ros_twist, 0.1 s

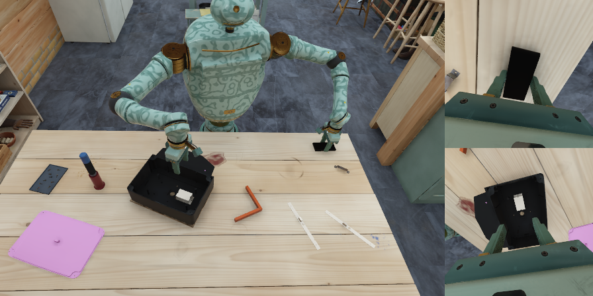R 497 -309 260, 0 1 -100, 78 -63 0, 56. L 382 464 18, -1 -1 -100, -97 23 1, 50. Base. Camera 1124 -376 1083, -61 22 -76, 29 96 4

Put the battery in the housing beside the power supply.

right_twist: {linear: {x: 0.000, y: 0.000, z: 0.000}, angular: {x: 0.00, y: 0.00, z: 0.00}}
right_gripper: {position: 0.056}
left_twist: {linear: {x: 0.000, y: 0.005, z: 0.040}, angular: {x: 0.00, y: 0.00, z: 0.00}}
left_gripper: {position: 0.039}
cmd_vel: {linear: {x: 0.000, y: 0.000}, angular: {z: 0.00}}
